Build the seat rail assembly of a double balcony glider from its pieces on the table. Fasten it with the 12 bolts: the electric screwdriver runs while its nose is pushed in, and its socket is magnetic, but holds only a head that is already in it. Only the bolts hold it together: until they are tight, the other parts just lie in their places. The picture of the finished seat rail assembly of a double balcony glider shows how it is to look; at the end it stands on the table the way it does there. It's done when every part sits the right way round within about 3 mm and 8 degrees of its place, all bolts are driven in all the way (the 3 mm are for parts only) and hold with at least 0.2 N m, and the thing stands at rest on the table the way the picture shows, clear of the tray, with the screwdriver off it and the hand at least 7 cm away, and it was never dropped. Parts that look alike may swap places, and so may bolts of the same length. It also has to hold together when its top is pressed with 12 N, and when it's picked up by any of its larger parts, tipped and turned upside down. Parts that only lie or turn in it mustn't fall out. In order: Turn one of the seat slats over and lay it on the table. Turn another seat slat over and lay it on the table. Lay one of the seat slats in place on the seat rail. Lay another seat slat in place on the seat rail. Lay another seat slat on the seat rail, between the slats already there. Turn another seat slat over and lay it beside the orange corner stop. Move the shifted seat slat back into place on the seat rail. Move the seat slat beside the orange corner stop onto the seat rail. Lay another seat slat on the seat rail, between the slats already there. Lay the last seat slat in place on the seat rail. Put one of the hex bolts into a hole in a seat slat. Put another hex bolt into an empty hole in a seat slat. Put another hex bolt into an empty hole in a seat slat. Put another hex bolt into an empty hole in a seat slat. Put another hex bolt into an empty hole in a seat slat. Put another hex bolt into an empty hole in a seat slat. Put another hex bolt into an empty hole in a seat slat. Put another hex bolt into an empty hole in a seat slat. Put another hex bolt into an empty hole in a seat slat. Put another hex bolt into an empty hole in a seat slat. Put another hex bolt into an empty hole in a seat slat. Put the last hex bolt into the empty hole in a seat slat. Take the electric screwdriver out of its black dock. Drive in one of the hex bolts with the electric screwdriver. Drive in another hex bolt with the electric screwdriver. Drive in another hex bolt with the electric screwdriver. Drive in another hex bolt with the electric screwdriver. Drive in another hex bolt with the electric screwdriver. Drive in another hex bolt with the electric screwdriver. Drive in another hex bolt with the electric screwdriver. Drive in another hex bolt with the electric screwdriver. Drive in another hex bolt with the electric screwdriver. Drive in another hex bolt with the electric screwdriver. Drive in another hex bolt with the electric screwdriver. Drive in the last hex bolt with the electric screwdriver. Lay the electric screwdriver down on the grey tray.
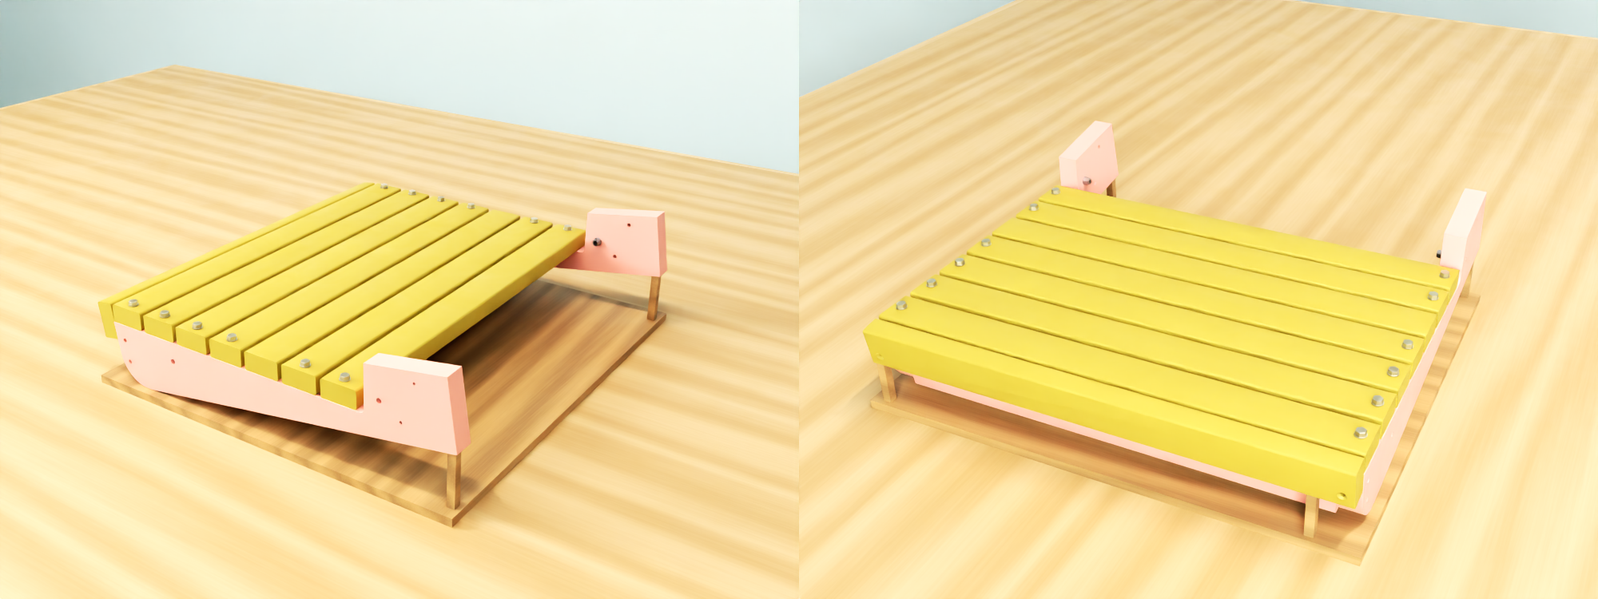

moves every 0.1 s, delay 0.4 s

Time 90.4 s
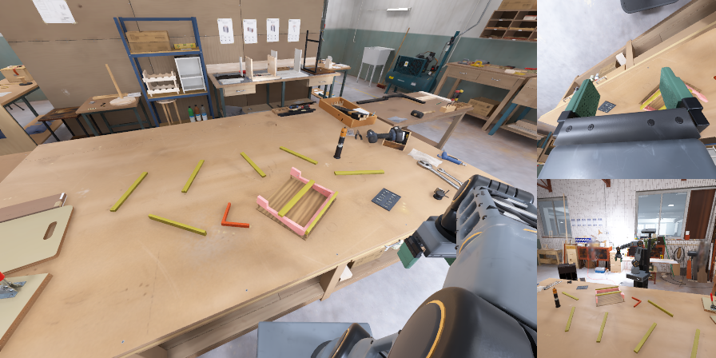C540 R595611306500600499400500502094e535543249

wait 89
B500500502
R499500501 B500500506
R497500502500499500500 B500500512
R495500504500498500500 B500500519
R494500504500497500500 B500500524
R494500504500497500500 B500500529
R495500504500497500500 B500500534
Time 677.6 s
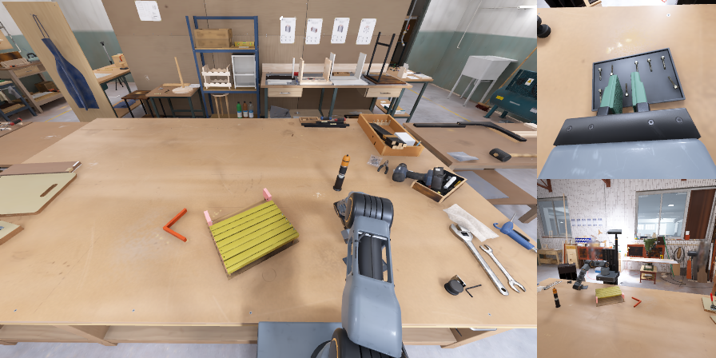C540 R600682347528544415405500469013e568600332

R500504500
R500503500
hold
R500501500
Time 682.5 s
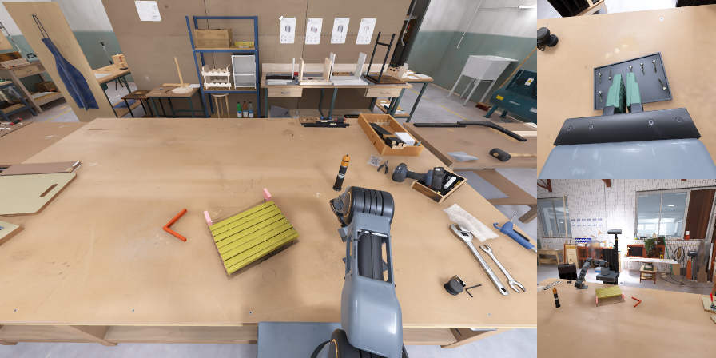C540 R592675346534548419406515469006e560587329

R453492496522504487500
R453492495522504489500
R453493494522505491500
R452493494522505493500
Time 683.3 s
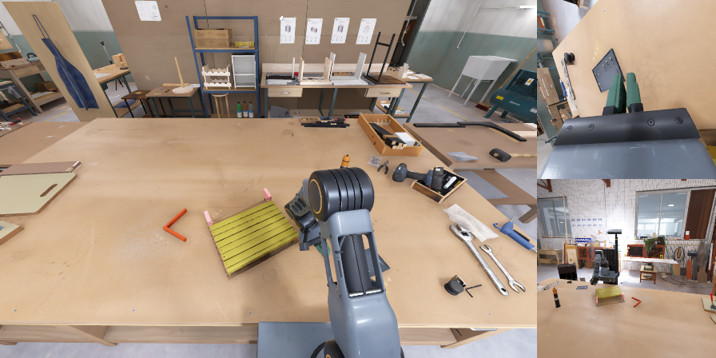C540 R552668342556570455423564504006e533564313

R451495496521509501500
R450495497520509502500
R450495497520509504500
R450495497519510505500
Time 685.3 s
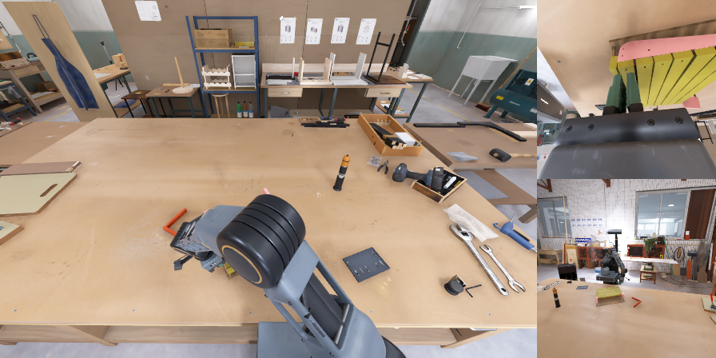C540 R465666334530594516451500587006e501562290

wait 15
R500499500
R501497501
R501496501
R501496501
R501497500
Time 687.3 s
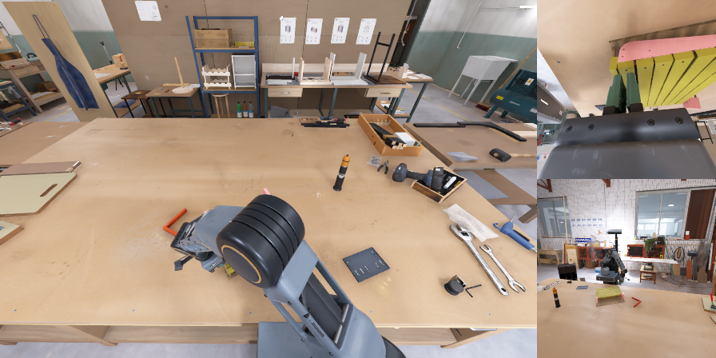C540 R465665334530594516451500587006e501562290

hold
hold
hold
hold
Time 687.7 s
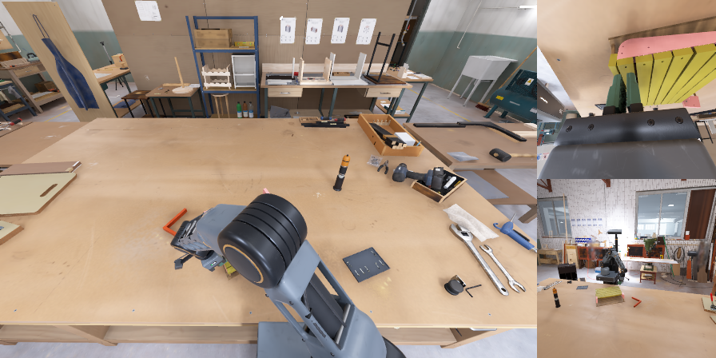C540 R465664334530594516451500587006e502562289

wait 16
R499501500
R499504499
R498505498
R498505499
R498505499
R499505499
R499505499
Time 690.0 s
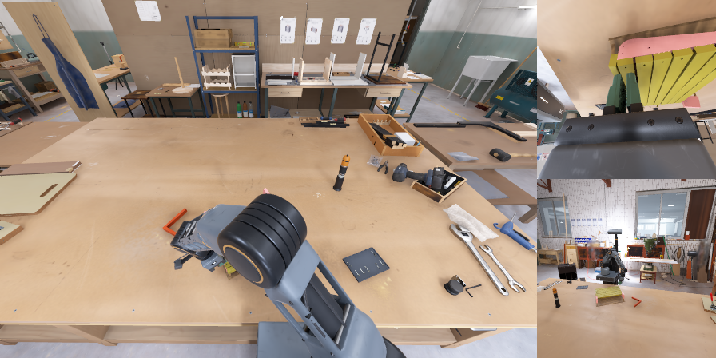C540 R465665334530594516451500587006e502562289

R499505499
R499505499
R499504499
hold
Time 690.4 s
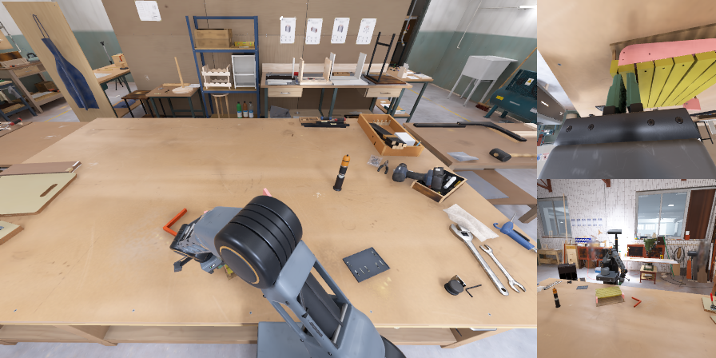C540 R464667333530594516451500587006e500563290

R500502500
hold
R500501500
R500501500
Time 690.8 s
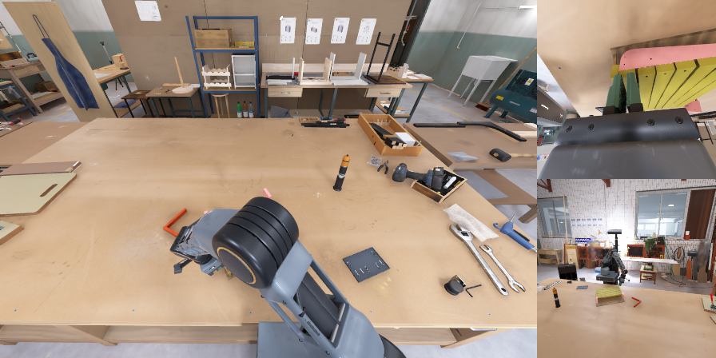C540 R464669333530594516451501587006e499564290

hold
R500501500
hold
R500502500
hold
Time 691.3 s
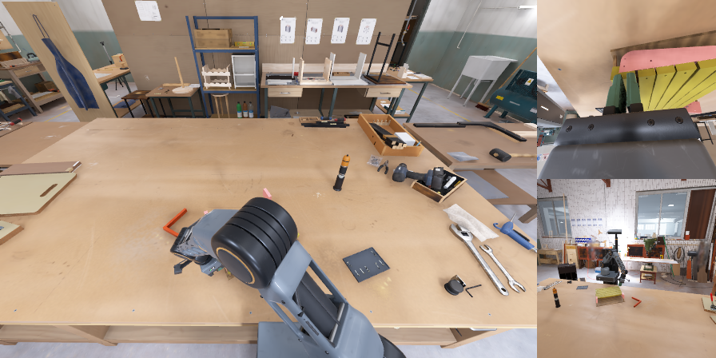C540 R463670333530594517451500587006e499565290

R500500500
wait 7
R500499500
hold
R499499501
hold
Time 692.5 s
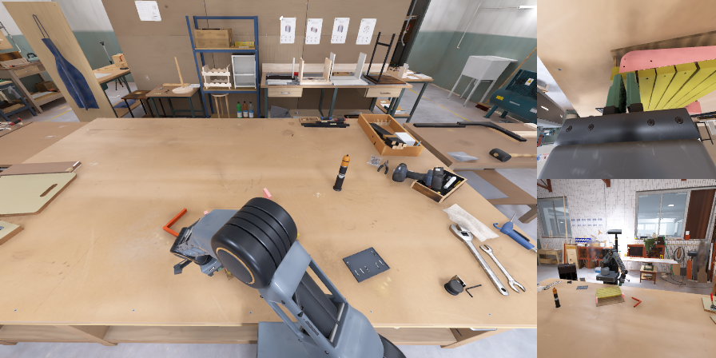C540 R464670333530594516451500587006e499565290

hold
R500501500
hold
R500501500
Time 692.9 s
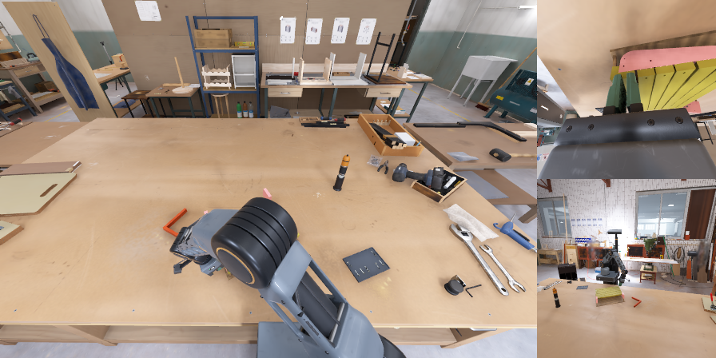C540 R463669333530594516451501587006e499565290

R500501500
hold
R500501500
hold
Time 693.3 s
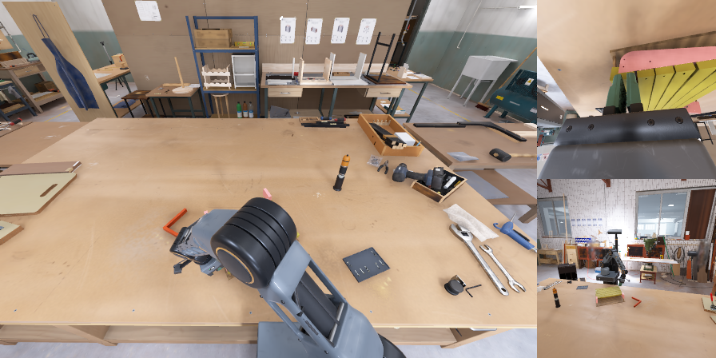C540 R463670333530594516451500587006e499565290

hold
R501501500
R501503500
R500504500
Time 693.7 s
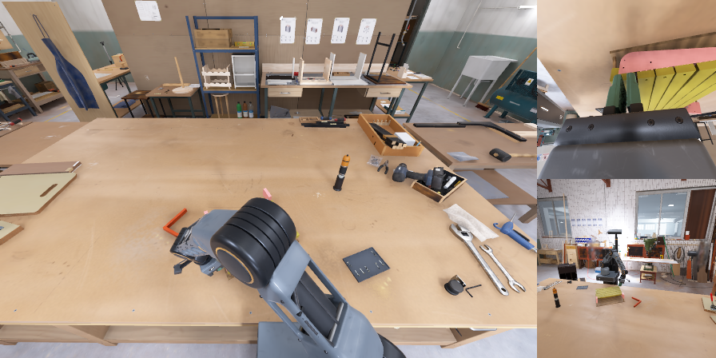C540 R463670333530594516451500587006e499565291

R500504500
R500503500
R501503500
R501503500
hold
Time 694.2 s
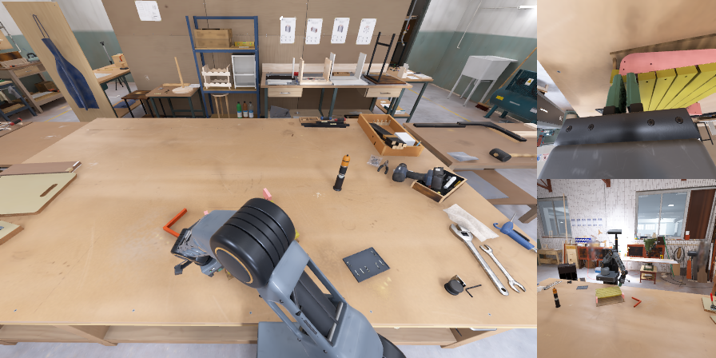C540 R463672333530594516451501587006e498566291

hold
hold
hold
hold
